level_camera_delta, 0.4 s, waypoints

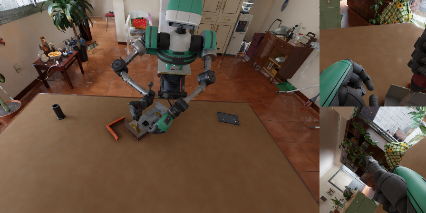R -62 525 492, 28 -8 -96, -96 -13 -27, 0, tips 66 94 80, 21 36 68, 5 32 58, -11 29 54, -27 36 67. L -14 639 518, -69 70 17, 24 0 97, 1, tips 17 -35 106, 18 -59 108, 6 -43 74, -10 -40 66, -21 -39 59. Base. Camera 1515, 5 68 74, 100 -7 0

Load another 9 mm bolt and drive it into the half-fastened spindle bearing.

R501504499500500500500t498501500i500501496m500503499r499502497l499501498 L500500500500500500501t500500500i500500500m500500500r500500500l500500500 B500500500
